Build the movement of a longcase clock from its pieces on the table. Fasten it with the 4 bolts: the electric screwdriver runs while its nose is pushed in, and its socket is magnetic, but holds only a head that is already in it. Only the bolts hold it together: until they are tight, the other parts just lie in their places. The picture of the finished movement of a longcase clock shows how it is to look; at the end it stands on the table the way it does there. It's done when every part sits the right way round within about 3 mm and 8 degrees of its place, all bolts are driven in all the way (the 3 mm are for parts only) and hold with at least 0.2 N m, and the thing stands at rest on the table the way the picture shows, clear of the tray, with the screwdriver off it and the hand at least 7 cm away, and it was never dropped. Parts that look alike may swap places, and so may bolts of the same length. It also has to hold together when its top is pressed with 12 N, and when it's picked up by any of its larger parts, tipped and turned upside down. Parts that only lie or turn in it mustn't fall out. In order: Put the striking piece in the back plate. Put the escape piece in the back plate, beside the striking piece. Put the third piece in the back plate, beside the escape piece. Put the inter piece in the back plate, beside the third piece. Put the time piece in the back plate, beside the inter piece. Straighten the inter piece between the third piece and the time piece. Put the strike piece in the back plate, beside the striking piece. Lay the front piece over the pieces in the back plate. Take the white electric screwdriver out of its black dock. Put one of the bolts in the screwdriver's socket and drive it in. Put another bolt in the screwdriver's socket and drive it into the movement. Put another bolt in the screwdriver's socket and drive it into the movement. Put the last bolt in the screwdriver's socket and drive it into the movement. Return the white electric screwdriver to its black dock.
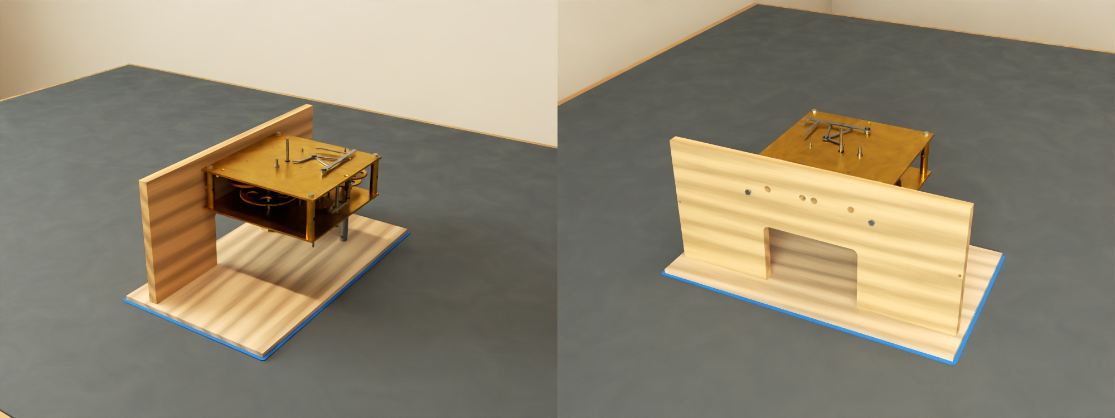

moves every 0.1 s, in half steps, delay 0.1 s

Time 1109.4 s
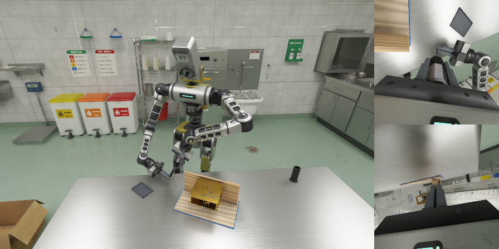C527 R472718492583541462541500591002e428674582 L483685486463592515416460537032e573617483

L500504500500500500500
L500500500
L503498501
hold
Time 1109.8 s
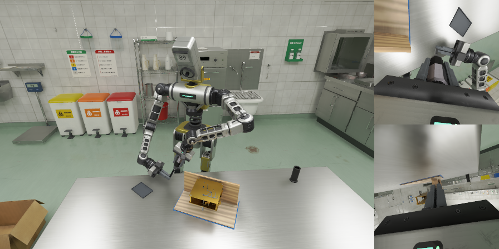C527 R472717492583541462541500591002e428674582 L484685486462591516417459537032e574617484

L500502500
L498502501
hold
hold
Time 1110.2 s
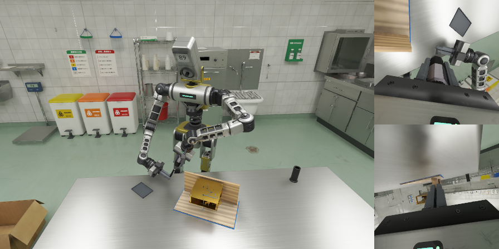C527 R472717492583541462541500591002e428674581 L484685486462591516417459537032e575617484

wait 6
L500502500
L503498501
L503494501
L503492501
L503490498e502490499
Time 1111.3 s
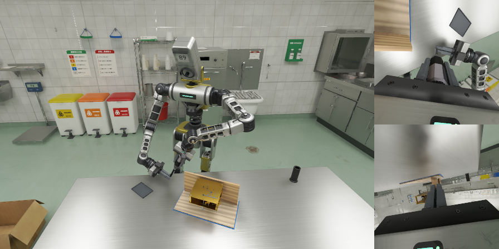C527 R472717492584540462541500591002e428674581 L484684486462591515417459537032e575616484

L502488496
L500488493
L501490490
L501492490
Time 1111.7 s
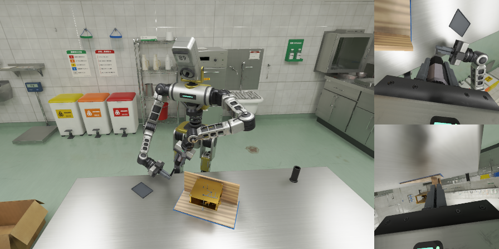C527 R472717492584540462541500591002e428674582 L485682485462591516417459537032e575615484

L500494496
hold
hold
hold
L500498500
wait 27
L503500501502500503500
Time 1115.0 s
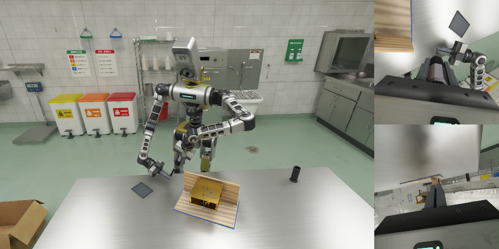C527 R472717492584540462541500591002e428674582 L485682484462591516417459537032e576615484

L505506501503500505500
L508508502502500508500
L508508502503500510500
L508508502505500509500
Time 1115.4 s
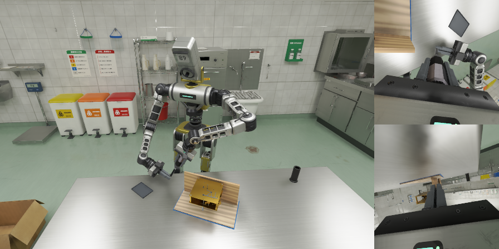C527 R472717492584540462541500591002e428674582 L486683484459589517418455536032e578616484

L507510503504500507500
L505508501503500505500
L501506502
L498504501
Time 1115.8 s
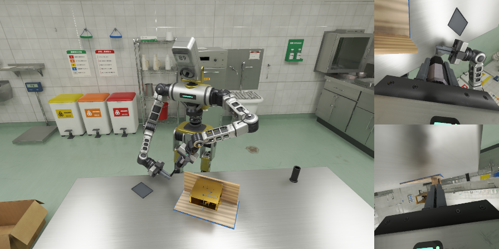C527 R472717492584540462541500591002e428674582 L487685485454587520421450535032e581619486

L498504501
L499504503
L498504504
L498506504
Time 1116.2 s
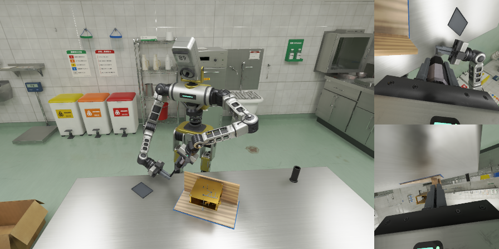C527 R472717492583540462541500591002e428674582 L487686485453586520421449535032e581619486

L497506502
L497508502
L497508502
hold
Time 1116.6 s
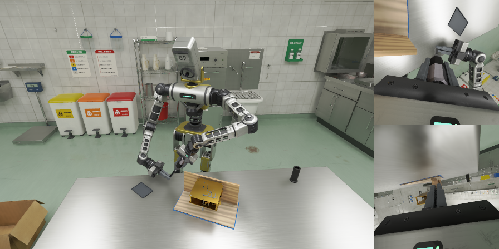C527 R472718492583541462541500591002e428674582 L486687485454586520421449535032e580620486

hold
L495504503498500497500
L490500506495500491500
L486498508496500489500
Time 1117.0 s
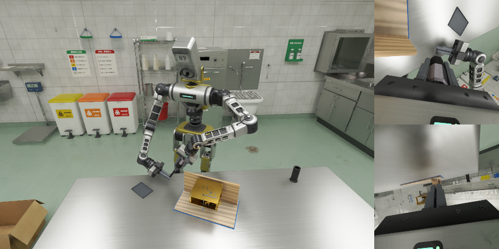C527 R472718492583541462541500591002e428674582 L486687485454587520421450535032e580620485

L485498507494500487500
L485498507494500487500
L485498507496500489500e466484490
L485498507494500490500
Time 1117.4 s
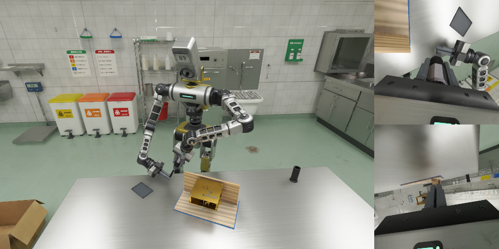C527 R472718492583541462541500591002e428674582 L483686486463592516416460537032e573617483

L487498506494500490500
L487498506494500490500
L485500507493500488500
L484500508493500488500
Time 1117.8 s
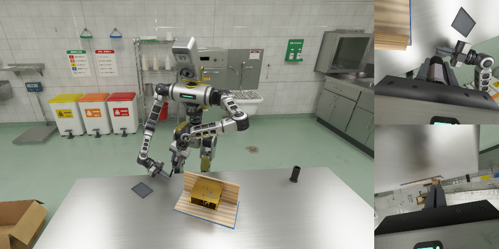C527 R472718492583541462541500591002e428674582 L480684488472595512413469539032e566613482

L485500507494498490500
L485500507496498489500
L485500507496500489500
L485500507494500490500
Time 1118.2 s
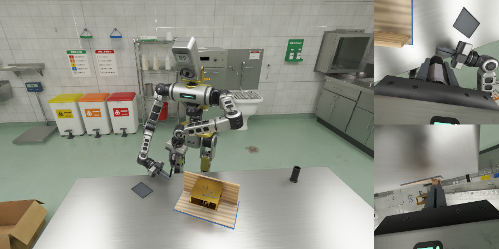C527 R472718492583541462541500591002e428674582 L477684489481598507410480540032e557611481

L485500507494500490500
L490502506496500493500
L495502503
L502504499503500505500
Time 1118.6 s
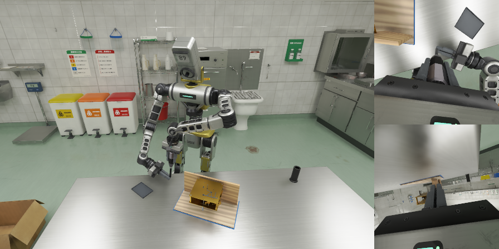C527 R472718492583541462541500591002e428674582 L475683490490599503409490540032e550609481

L510506494506500513500
L516506492509500518500
L517508494509500518500
L516508495509500518500
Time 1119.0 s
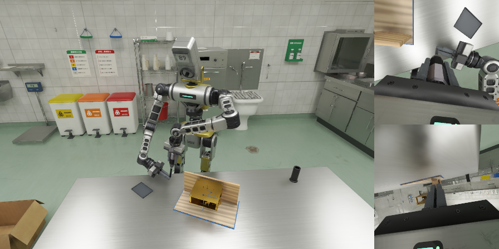C527 R472718492583541462541500591002e428674582 L477684489483598507410482540032e556611481

L516508495509500518500
L514510496509500518500
L514510496509500518500
L511508496507500515500e535510507
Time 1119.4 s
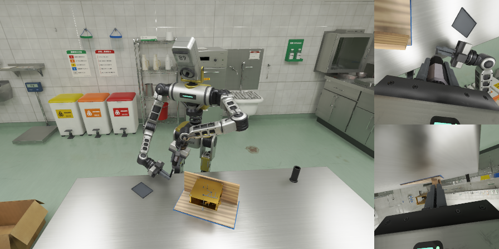C527 R472718492583541462541500591002e428674582 L481685487470595512413468538032e567615482

L510508497504500511500
hold
L495502503499502498500
L495502503
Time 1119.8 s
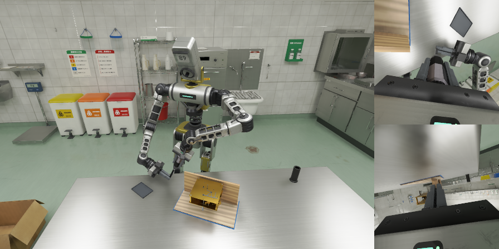C527 R472718492583541462541500591003e428674582 L483686486463592515416460537032e573616483

L502504499502500503500
L506506499
hold
L500502500
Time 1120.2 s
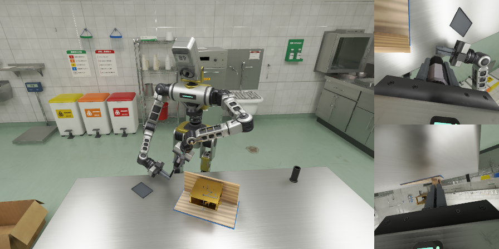C527 R472718492583541462541500591002e428674582 L483686486462591516417459537032e574617483

L500498500
L503494501
L503496501
hold
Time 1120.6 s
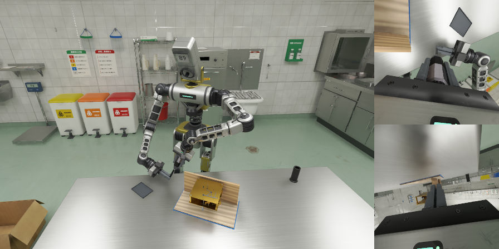C527 R472717492583540462541500591002e428674582 L484685486462591515417459537032e574616483

hold
hold
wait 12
R500500500500500500514
R500500500500500500510
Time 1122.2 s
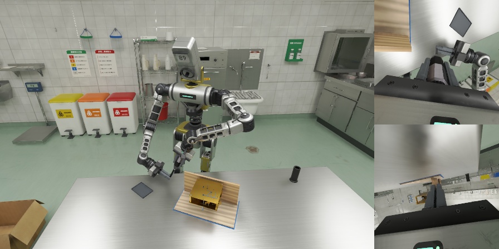C527 R472717492583540462541500591002e428674582 L484685486462591515417459537032e574616483

hold
L498496501501500502500
hold
L500496500
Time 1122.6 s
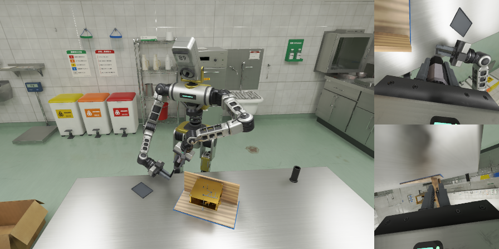C527 R472717492583540462541500591012e428674582 L484685486462591515417459537032e574616483

R495498503
R485494507
R477490509
R476488510
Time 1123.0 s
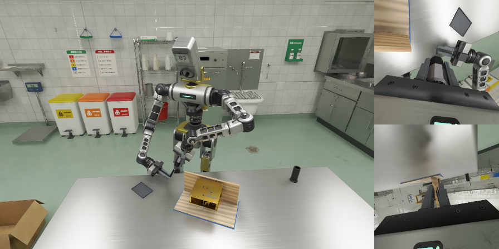C527 R470716493583540462541500591012e427674582 L484685486462591516417459537032e574616483

R478486511
R480488510
R485492507
hold
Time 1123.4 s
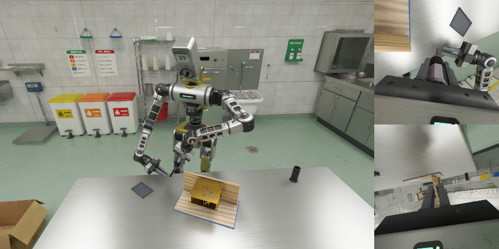C527 R465713495583540462541500591012e424674585 L484685486462591516417459537032e574616483

R498500501
hold
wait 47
R495496503498498504500 L500492500
R484486508488492514500 L501474502
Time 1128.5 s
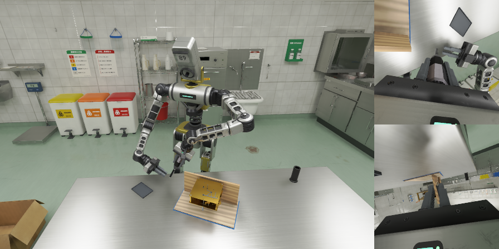C527 R465713495583540462541500591012e424673585 L484685486462591516417459537032e574616483

R469474514477484528500 L499452503
R453462519470474539500 L501428502
R445454521465468547500 L501414502e510456501
R442450524463464548500 L503408501
